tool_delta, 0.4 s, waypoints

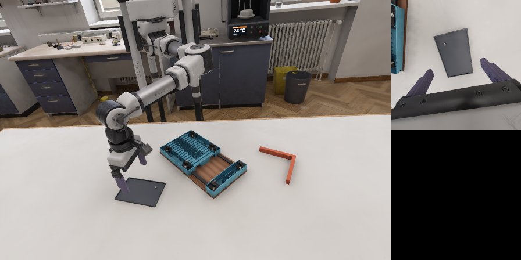R -235 486 456, 0 100 0, -25 0 -97, 110. Base. Camera 573, -5 58 81, 100 8 0

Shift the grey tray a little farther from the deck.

R500500572500500500501 B500500500
